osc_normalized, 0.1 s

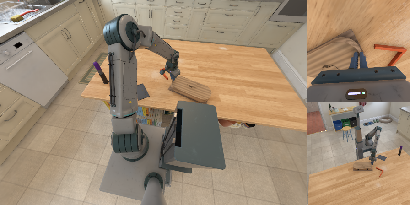R -112 -532 74, -17 -17 -97, 75 -66 -2, 6. Base. Head -80 58. Camera -65 82 667, 9 -52 -85, -99 -17 0

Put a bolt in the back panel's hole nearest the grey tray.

[0.000, 0.001, -0.002, 0.000, 0.000, 0.000, 1.00, 0.000, 0.000, 0.000, 0.000, 0.000]
